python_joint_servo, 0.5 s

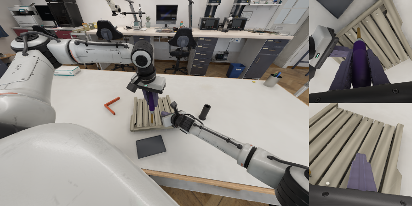R joints 71 -11 -105 60 43 -21 -137, 525 289 804, 40 71 -57, 87 -49 0, 0. L joints 115 66 -109 122 88 -83 71, 433 301 955, 24 6 -97, -27 96 0, 30. Torso joints 331. Base. Head 38 42. Camera 135 51 1307, 58 46 -67, 62 -78 0
right.servo_j([1.243, -0.189, -1.840, 1.054, 0.751, -0.361, -2.395])
right.gripper.move(0.000)
left.servo_j([2.015, 1.155, -1.905, 2.134, 1.529, -1.455, 1.234])
left.gripper.move(0.030)
torso.move(0.331)
base.move(0.000, 0.000, 0.000)
head.move(0.670, 0.736)

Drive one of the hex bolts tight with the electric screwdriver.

right.servo_j([1.246, -0.200, -1.859, 1.035, 0.788, -0.363, -2.409])
right.gripper.move(0.001)
left.servo_j([1.998, 1.158, -1.911, 2.133, 1.514, -1.442, 1.233])
left.gripper.move(0.020)
head.move(0.673, 0.736)
